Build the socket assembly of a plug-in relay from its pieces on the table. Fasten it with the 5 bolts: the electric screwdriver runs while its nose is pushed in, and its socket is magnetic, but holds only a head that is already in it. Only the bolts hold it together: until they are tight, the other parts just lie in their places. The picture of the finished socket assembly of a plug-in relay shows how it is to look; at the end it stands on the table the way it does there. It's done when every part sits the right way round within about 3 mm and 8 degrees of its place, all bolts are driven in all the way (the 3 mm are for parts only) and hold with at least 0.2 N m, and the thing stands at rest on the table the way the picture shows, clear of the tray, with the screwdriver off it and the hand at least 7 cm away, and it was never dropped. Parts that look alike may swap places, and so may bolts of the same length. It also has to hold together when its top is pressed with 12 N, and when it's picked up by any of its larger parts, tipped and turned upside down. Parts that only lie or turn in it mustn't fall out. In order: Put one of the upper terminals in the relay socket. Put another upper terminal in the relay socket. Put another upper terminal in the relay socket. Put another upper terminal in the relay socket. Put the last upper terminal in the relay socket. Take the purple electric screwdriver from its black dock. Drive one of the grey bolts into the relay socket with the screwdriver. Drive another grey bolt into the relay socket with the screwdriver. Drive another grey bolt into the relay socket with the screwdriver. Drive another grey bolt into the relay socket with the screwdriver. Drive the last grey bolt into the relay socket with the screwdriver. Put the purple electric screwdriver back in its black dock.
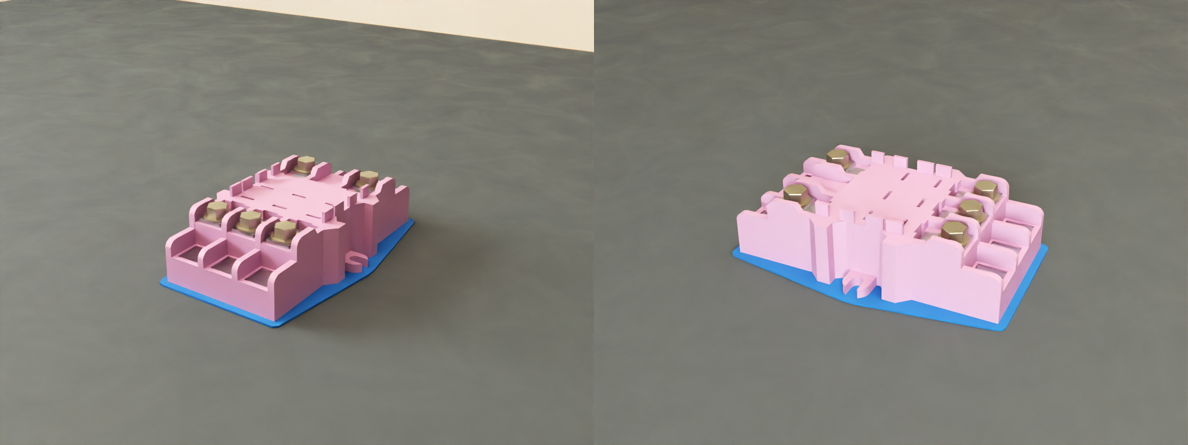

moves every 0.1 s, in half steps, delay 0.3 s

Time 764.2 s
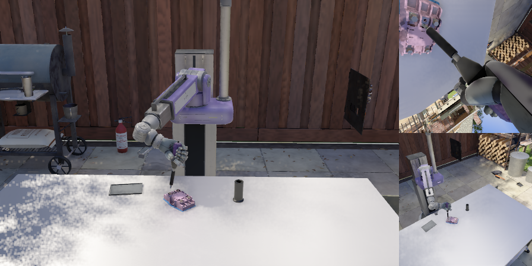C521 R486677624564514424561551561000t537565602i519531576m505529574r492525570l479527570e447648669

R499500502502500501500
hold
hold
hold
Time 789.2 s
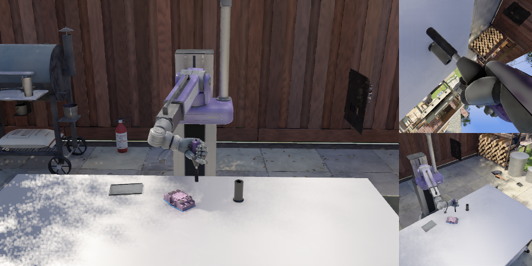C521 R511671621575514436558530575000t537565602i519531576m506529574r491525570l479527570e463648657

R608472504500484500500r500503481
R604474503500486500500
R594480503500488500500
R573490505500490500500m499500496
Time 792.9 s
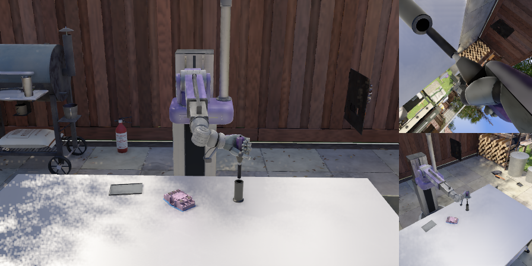C521 R555667622587515453541531586000t537565602i519531576m506529574r491525570l479527570e499644648

R496510499i501500481
R496508502
R496508502
R496508502
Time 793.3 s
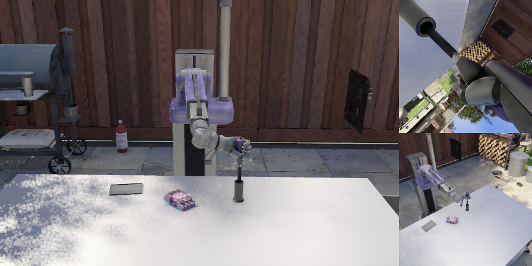C521 R556670622587514453541531586000t537565602i519531576m505529574r492525570l479527570e500646647

R498508503
R499506504
R500506503
R499508502
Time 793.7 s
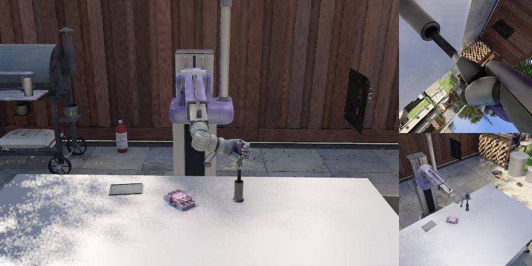C521 R555672622587514453541531586000t537565602i519531576m505529574r492525570l480527570e499648647

hold
hold
hold
Ri500500480
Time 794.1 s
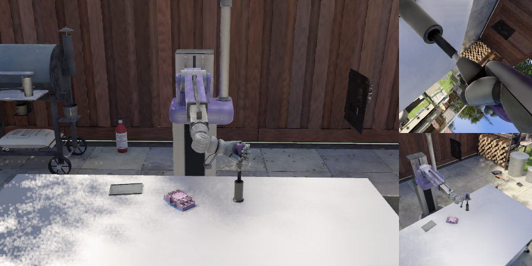C521 R555674622587514453541531586000t537565602i519531576m505529574r492525570l480527570e499650647

Rl503500482
Rr501503482
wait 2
R498502503
R498510503
R498522503t497509495r500503482
R498532503
R498540503
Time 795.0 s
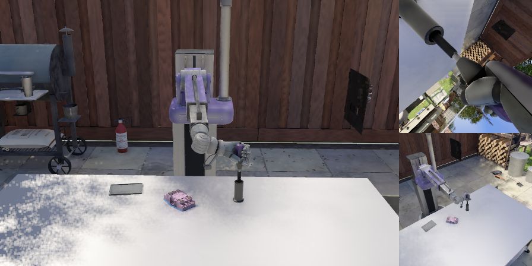C521 R555675622587515453541531586000t537565602i519531576m505529574r492526570l479527570e499651647

R498544503
R497540500r499503481
R499534502
R499520502
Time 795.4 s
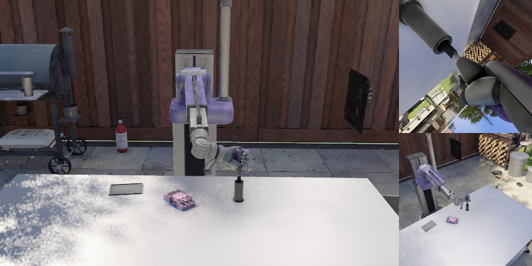C521 R555682622587514453541531586000t537565602i519531576m505529574r492526570l479527570e499656647

R499510502m500500495
R499502502
hold
hold
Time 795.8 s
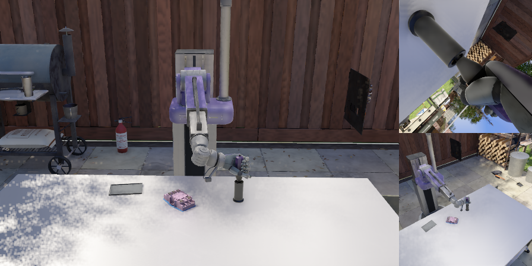C521 R555689622587514453541531586000t537565602i519531576m505529574r491525570l479527570e499663647

Rt497508494m500500496
hold
Rl504500481
Rr500503482
Rt497508496
R499498502
R497500500
hold
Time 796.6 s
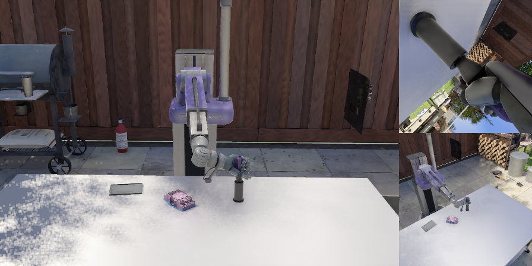C521 R555690622587515453541531586000t536566601i519531576m505529574r492525570l480527570e500663647

R500498500
R502498501
R500498503t498508495
R498500506
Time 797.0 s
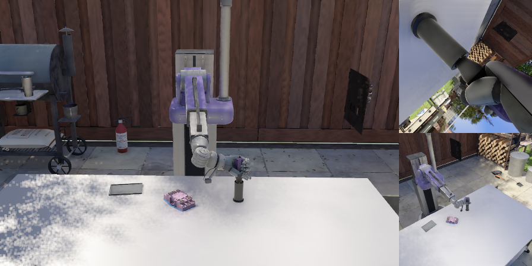C521 R555690622587515453541531586000t536565602i519531576m505529574r492525570l480527570e499664646

hold
R496498502
R496498502l503500482
R494498501m501499496
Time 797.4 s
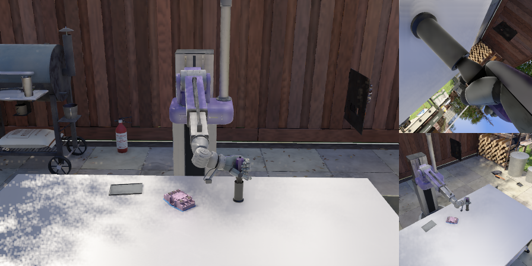C521 R556691622587515453541531586000t537565602i519531576m505529574r492525570l480527570e500664647

R497498500
R498498499r501503481
R500500500
hold
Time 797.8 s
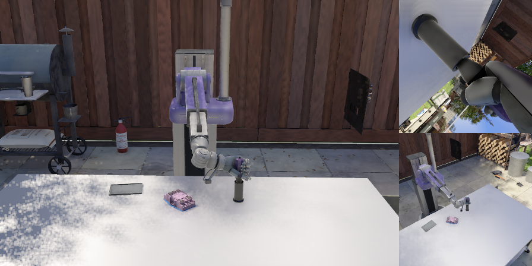C521 R555691622587515453541531586000t537565602i519531576m506529574r492525570l479527570e499664647

R499498504m500499496
hold
Rr500503482
R499498502t497508495
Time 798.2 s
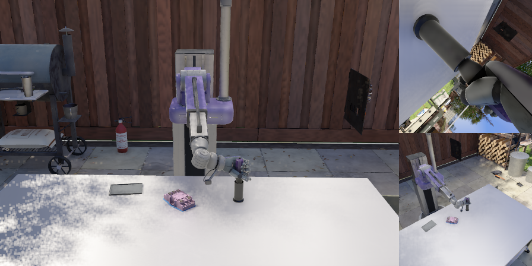C521 R555691622587515453541531586000t537565602i519531576m506529574r492526570l479527570e500665646

hold
Rm499500496
Rr499502481
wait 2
R498496503500502500500t498499501i500500502m501500500r500501499l502501497
Rt497488509i501505520m500501509r500501503
R499498502500500500500t495467519i503529541m500521535r499508525l500503506
Rt485443519i505558540m499547546r496533545l496521527
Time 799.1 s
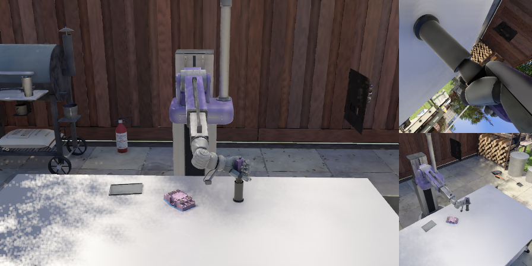C521 R556692622587515453541531586000t537565602i519531576m505529574r491525570l479527570e500665646

Rt485445512i502561524m499564537r496568543l492552531
Rt488463503i499541504m499555515r497565524l493565518
R499498502t490477497i498519497r500543504l494550501
Ri499510497m500515498r500520497l500522495
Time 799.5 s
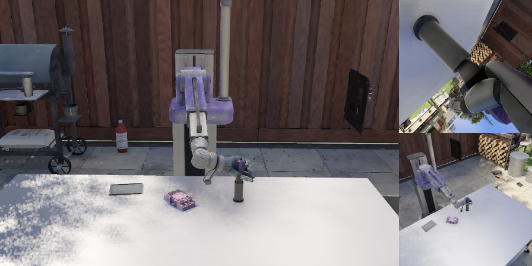C521 R555692622587514453541531586027t528523624i523571621m505559616r489543608l477538591e499665647

Rr500510497l502508497
Rr500506498
Rl501503498
Rl500503498
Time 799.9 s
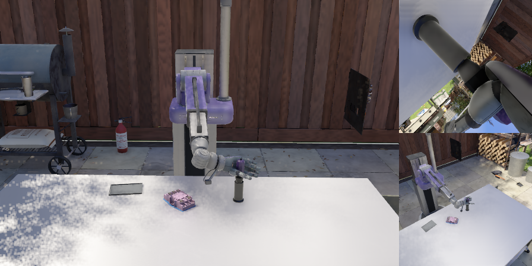C521 R555692622587515453541531586093t516491622i521602620m504603623r487602621l471597601e500665647

R496498502
R492498504
R486496510
R476496517
R461498524
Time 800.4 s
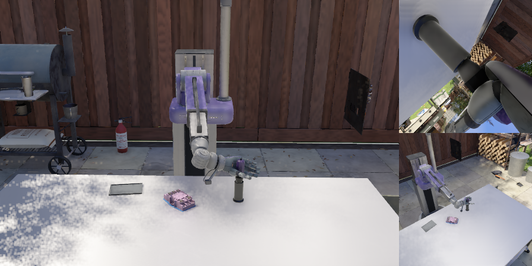C521 R555692622587515453541531586093t515490622i521603619m504605623r487606619l472601599e499665647

R446498530
R438496532
R434498534
R439500530
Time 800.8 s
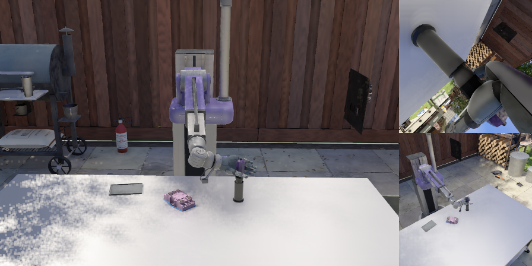C521 R551691625587514453541531586093t515490622i521603619m504605623r487606619l472602598e496665650

R452498522
R471498513
R487498505
hold
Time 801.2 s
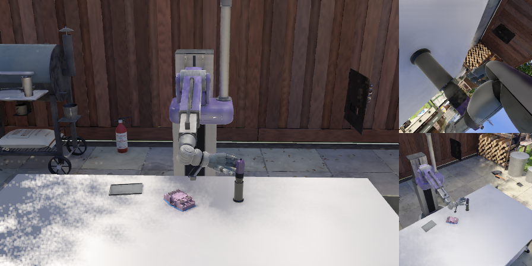C521 R538691631587514453541531586093t515490622i521603619m504605623r487606619l472602598e485664656

hold
hold
hold
hold
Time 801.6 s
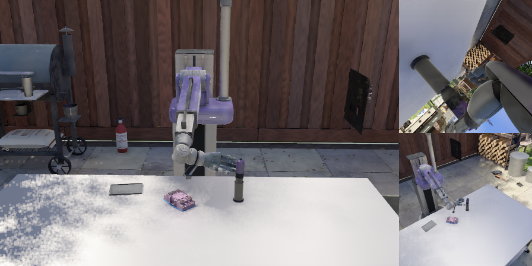C521 R535691633587514453541531586093t515490622i521603619m504605623r487606619l472602598e482664657

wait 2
R496492502
R496482502
R496464502
R499450502
R497442500
R497442500
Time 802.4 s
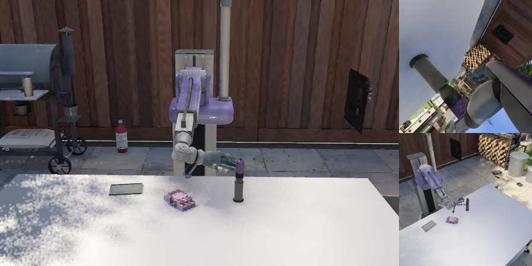C521 R534689633587515453541531586093t515490622i521603619m504605623r487606619l472602598e482663657

R497452500
R499466502
R499480502
hold
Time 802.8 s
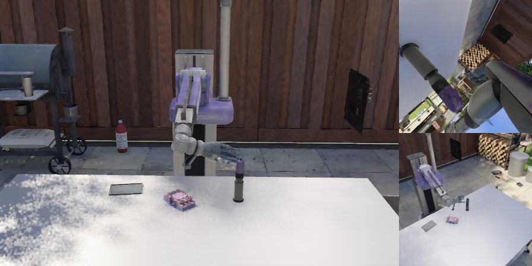C521 R534678633587515453541531586093t515490622i521603619m504605623r487606619l472602598e482654658

hold
hold
hold
hold
